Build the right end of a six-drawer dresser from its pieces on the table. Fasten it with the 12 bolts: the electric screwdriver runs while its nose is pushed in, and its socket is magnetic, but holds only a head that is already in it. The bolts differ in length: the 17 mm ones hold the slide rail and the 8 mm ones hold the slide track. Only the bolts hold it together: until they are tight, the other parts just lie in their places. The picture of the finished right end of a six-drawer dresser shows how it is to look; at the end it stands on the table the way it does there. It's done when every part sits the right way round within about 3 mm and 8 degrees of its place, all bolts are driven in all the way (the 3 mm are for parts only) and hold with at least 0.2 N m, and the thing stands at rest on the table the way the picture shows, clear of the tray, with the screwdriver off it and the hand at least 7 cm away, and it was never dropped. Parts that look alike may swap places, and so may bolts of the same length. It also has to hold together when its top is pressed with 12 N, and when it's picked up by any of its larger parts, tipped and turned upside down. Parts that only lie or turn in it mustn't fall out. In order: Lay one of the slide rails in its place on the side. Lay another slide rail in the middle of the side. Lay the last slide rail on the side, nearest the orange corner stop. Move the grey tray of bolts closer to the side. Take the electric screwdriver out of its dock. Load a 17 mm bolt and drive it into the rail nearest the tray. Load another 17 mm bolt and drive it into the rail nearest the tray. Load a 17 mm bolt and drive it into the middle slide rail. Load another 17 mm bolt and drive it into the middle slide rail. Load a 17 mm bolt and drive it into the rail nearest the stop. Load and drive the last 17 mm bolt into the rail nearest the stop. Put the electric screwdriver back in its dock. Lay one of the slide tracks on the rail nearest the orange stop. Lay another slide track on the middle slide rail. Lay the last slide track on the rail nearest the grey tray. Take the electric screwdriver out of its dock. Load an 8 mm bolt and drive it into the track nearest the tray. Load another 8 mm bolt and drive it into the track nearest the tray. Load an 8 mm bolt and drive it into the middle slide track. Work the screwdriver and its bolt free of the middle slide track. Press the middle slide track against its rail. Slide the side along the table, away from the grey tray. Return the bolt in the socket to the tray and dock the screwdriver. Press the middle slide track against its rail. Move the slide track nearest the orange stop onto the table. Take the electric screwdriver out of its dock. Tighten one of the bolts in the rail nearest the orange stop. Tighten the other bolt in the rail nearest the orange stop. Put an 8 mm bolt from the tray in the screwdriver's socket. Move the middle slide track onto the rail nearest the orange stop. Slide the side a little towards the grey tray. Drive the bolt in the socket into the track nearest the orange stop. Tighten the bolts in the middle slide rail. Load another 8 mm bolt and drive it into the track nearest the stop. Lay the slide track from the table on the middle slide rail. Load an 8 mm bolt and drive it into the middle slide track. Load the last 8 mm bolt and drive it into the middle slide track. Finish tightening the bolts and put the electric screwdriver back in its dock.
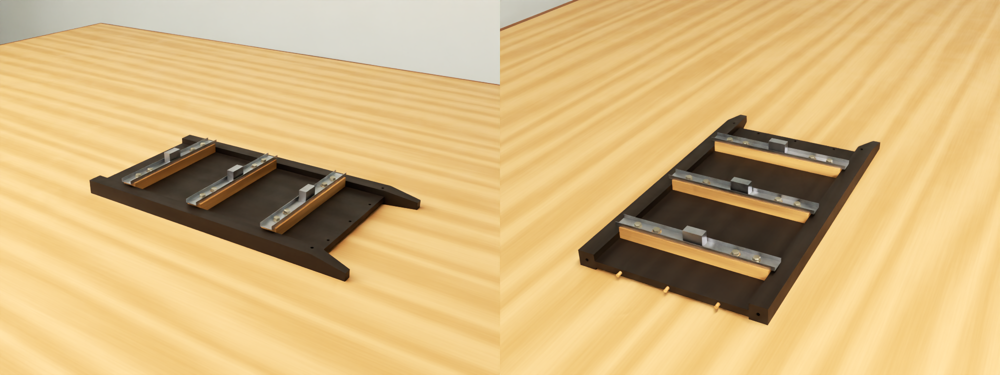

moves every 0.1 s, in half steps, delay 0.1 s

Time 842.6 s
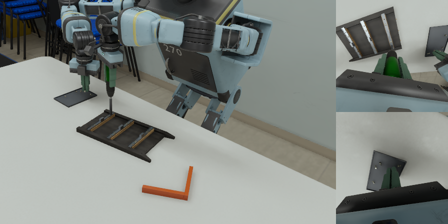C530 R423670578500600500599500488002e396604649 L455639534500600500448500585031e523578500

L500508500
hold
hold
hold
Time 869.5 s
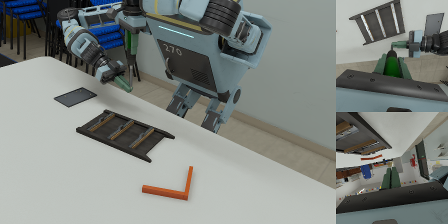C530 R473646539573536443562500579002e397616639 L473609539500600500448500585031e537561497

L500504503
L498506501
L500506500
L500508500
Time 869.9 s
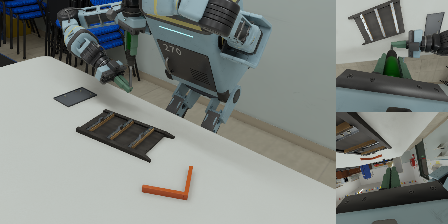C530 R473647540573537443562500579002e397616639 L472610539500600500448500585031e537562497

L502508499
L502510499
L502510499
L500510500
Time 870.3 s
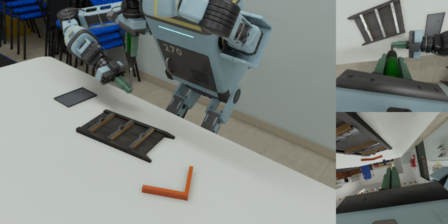C530 R473647539573537443562500579002e397616638 L473611539500600500448500585031e537562496

L500510500
hold
hold
L500502500
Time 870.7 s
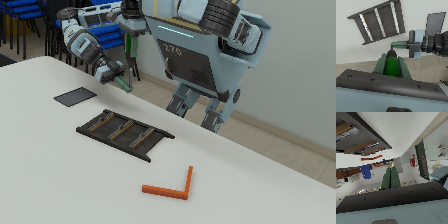C530 R473647539573537443562500579002e397615638 L473612539500600500448500585031e537563496

L500498500
L498494501e502492503
R501498502499500498500 L498494501
hold
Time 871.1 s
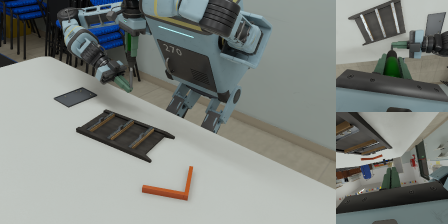C530 R473646539573537442562500579001e397616638 L473611539501600500448500585031e537562497

hold
L499498498
hold
R500500500
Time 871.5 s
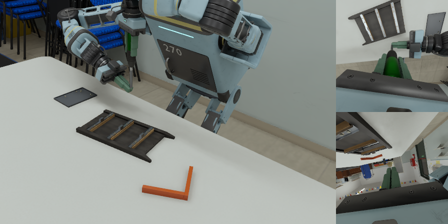C530 R473646539573536442562500578001e397616639 L473611539501600500448500585031e537562497

hold
hold
hold
hold
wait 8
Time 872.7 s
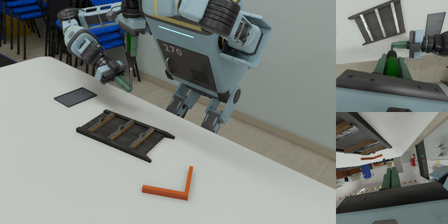C530 R473646539573536442562500579001e397616639 L473611539501600500448500585031e537562497

hold
hold
hold
hold
L500496500
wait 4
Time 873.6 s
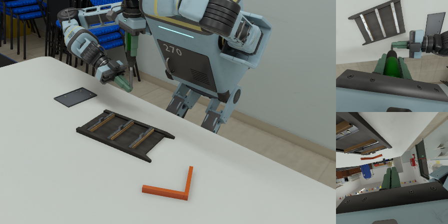C530 R473646539573536442562500578001e397616639 L473610539500600500448500585031e537562497

hold
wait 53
R500502500500500500514
R500502500500500500508
R500500500
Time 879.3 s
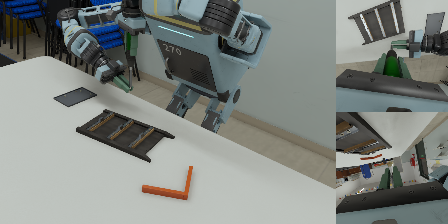C530 R473646540573536442562500579015e397616639 L473610539500600500448500585031e537562497

R490492510 L501498502
R476482521498500501500
R454478536494496512500
R439478545491488527500 L497498500
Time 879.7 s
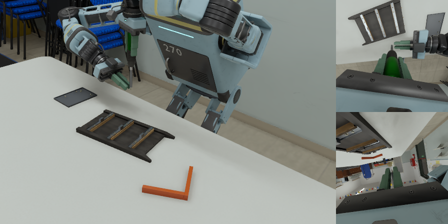C530 R470644543573536442562501579008e397615642 L473610539500600500448500585031e537562497

R433486547483476549500 L487504490
R435498546475464568500 L473512475
R436508545474456577500e497460525 L456524461
R439512543478450576500 L439532448e471526508
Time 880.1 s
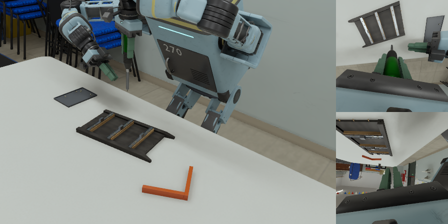C530 R455642553565556449538534586008e397609653 L469612535500600500448500585031e536563497

R441516541481444573500 L433534441
R440518540484438571500 L428528434
R439526543489434567500 L430534433
R438528541494432563500 L433534433e456528522
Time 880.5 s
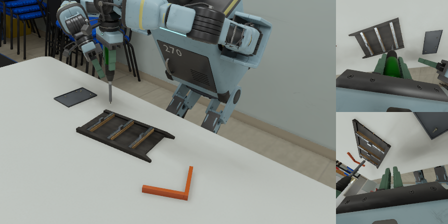C530 R443646562547580464477551583008e396603656 L454620522501600500448500585031e528570499

R438534544498428560500 L446532448
R437536547503424556500 L463526466
R437538549508422552500 L473522475
R439538548511420547500 L475518481
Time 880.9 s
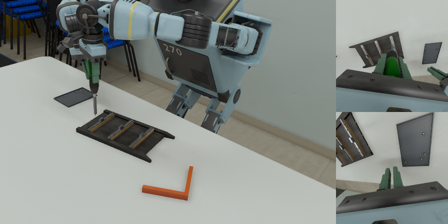C530 R429653572524596482420529553008e396601656 L444626512500600500448500585031e521576503

R443546544516426540500 L482522486
R448554538517436532500 L491524492
R466552524510460520500 L496522495
R486542511505484509500 L497516500
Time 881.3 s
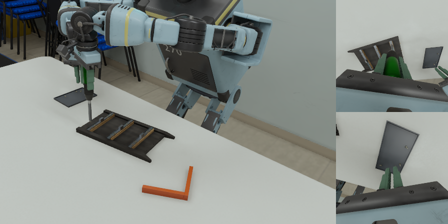C530 R417663580502600500400502507008e396602655 L441631510500600500448500585031e517579505

R498524504 L498508501
R502510499 L500502500
hold
R500500500
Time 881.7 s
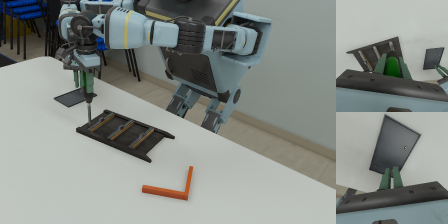C530 R416668581500600500400500504008e396604655 L440633509500600500448500585031e517581505

hold
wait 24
L503500500
L507504502
L510506503
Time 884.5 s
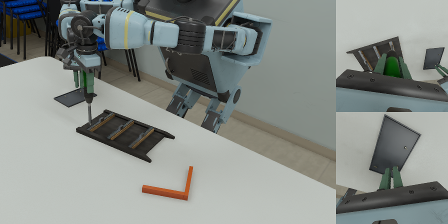C530 R416668581500600500400500504008e396604655 L441633510500600500448500585031e517581504

L507506502
L503506500
L500508500
L500510500
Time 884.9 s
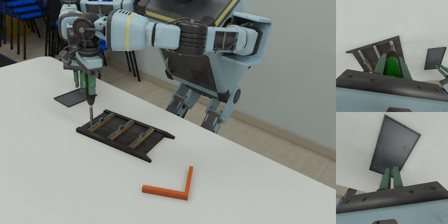C530 R416668581500600500400500504008e396604655 L442635510500600500448500585031e518582503

L500510500
L500498500
hold
hold
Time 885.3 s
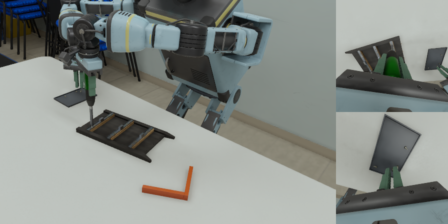C530 R416668581500600500400500504008e396604655 L442636510500600500448500585031e518582503

hold
hold
hold
hold
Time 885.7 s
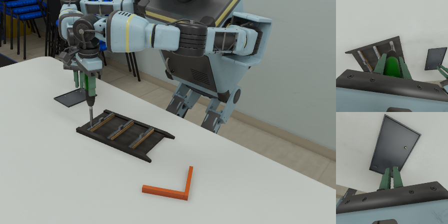C530 R416668581500600500400500504008e396604655 L442636510500600500448500585031e518582503

hold
hold
hold
hold
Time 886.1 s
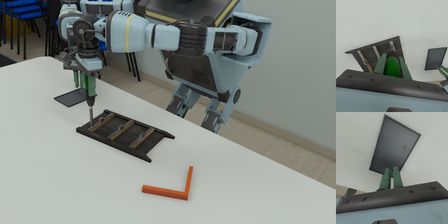C530 R416668581500600500400500504008e396604655 L442636510500600500448500585031e518582503

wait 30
L499498498
L498498497
hold
L502498499
L504498499
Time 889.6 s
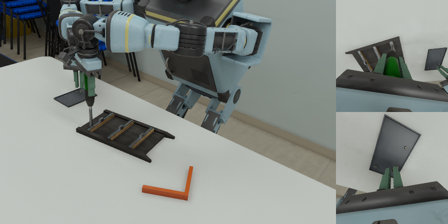C530 R416668581500600500400500504008e396604655 L441636509500600500448500585031e518582503

L503500500
hold
L500500503
L498500504
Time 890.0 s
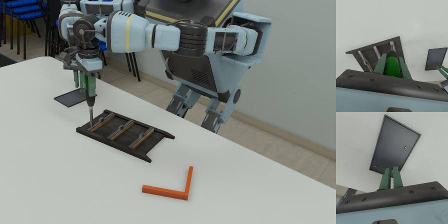C530 R416668581500600500400500504008e396604655 L442636509500600500448500585031e519582503

L498500504
L497500502
hold
L499500498
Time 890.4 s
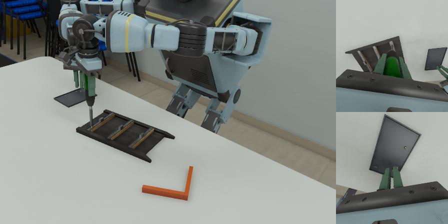C530 R416668581500600500400500504008e396604655 L441636510500600500448500585031e518582503

L500500497
L503502498
hold
hold
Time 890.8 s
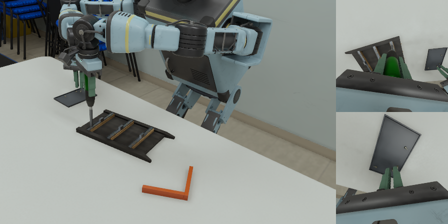C530 R416668581500600500400500504008e396604655 L442637510500600500448500585031e518583503

L500496500
hold
hold
hold
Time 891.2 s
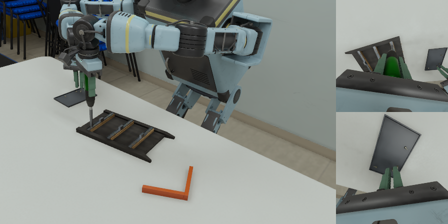C530 R416668581500600500400500504008e396604655 L442637509500600500448500585031e518583503

hold
hold
hold
hold
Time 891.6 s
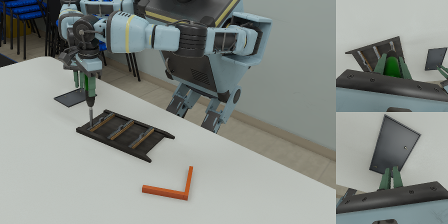C530 R416668581500600500400500504008e396604655 L442636509500600500448500585031e518583503

hold
hold
hold
hold
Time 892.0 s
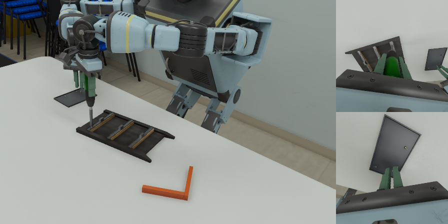C530 R416668581500600500400500504008e396604655 L442636509500600500448500585031e518583503

hold
hold
L500500500
L500502500
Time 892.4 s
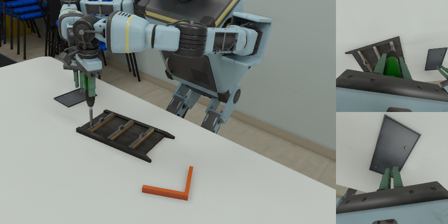C530 R416668581500600500400500504008e396604655 L442636509500600500448500585031e518583503

L498506501
L498508501
L500506500
L500498500
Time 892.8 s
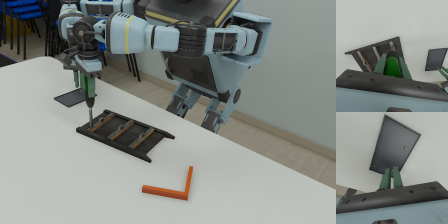C530 R416668581500600500400500504008e396604655 L441637510500600500448500585031e518583503

hold
hold
hold
hold
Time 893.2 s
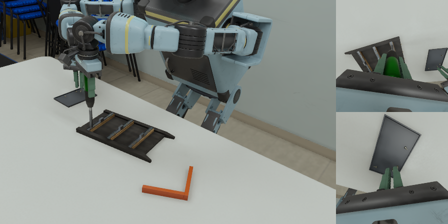C530 R416668581500600500400500504008e396604655 L441637510500600500448500585031e518583503

hold
hold
hold
hold
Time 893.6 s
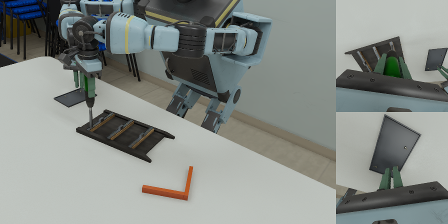C530 R416668581500600500400500504008e396604655 L441637510500600500448500585031e518583503

hold
hold
hold
hold
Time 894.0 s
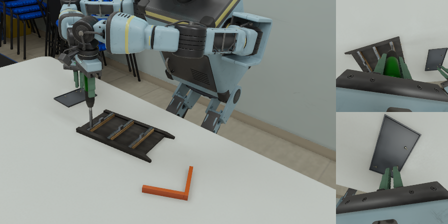C530 R416668581500600500400500504008e396604655 L441637510500600500448500585031e518583503

hold
hold
hold
hold
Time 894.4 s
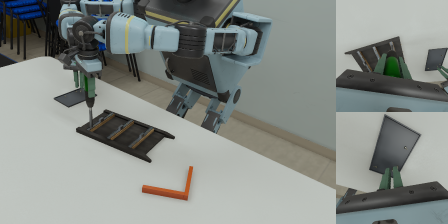C530 R416668581500600500400500504008e396604655 L441637510500600500448500585031e518583503

hold
hold
hold
hold
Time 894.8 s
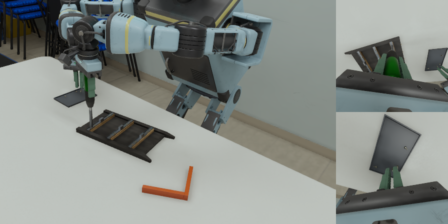C530 R416668581500600500400500504008e396604655 L441637510500600500448500585031e518583503

hold
hold
hold
hold
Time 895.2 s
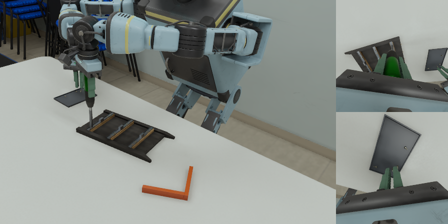C530 R416668581500600500400500504008e396604655 L441637510500600500448500585031e518583503

hold
hold
hold
hold
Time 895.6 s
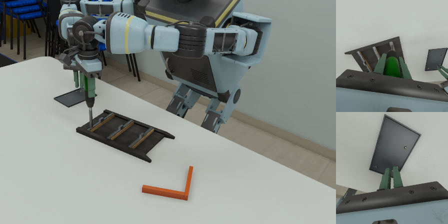C530 R416668581500600500400500504008e396604655 L441637510500600500448500585031e518583503

hold
hold
L503498500
L501498502
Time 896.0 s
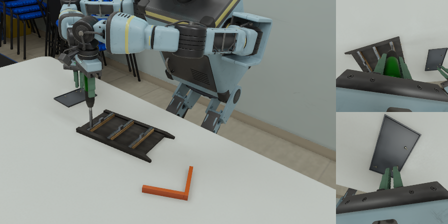C530 R416668581500600500400500504008e396604655 L441637510500600500448500585031e518583503

hold
L500498503
hold
L498498501
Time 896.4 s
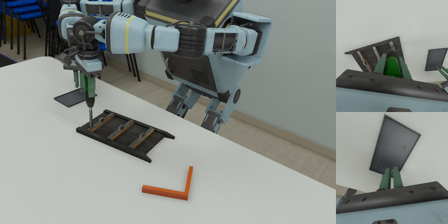C530 R416668581500600500400500504008e396604655 L441637510500600500448500585031e518583503

L499498498502500499500
L500498497
L502500496
hold
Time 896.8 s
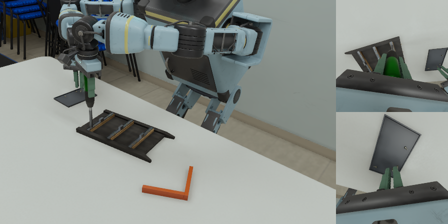C530 R416668581500600500400500504008e396604655 L441637509500600500448500585031e518583503

L503500498
hold
L501500502
hold
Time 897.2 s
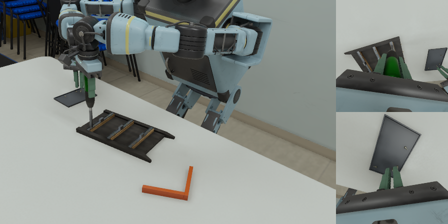C530 R416668581500600500400500504008e396604655 L441637509500600501448499585031e518583503

hold
hold
hold
hold
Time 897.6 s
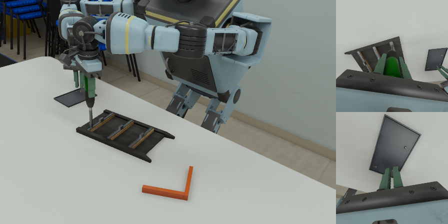C530 R416668581500600500400500504008e396604655 L441637509500600500448500585031e518583503

hold
hold
hold
hold
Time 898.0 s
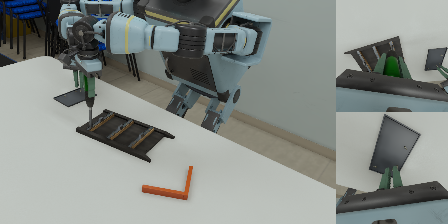C530 R416668581500600500400500504008e396604655 L441637509500600500448500585031e518583503

hold
hold
hold
hold
